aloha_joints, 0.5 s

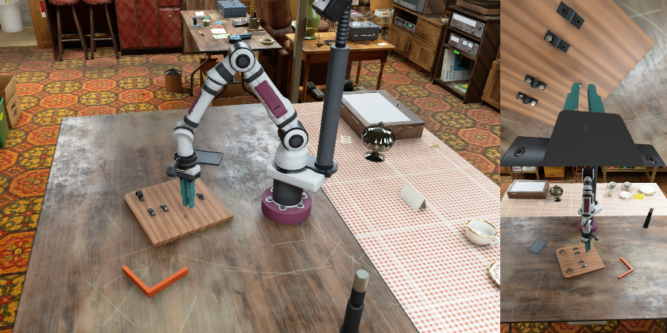R joints 50 28 122 0 36 111, 229 -240 70, 6 6 -100, -3 100 6, 13. Camera 1142 506 932, -74 -42 -52, -51 86 3
[0.874, 0.492, 2.127, 0.006, 0.629, 1.934, 0.17]

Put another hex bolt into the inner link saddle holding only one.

[1.112, 0.418, 2.230, 0.413, 0.819, 1.159, 0.17]
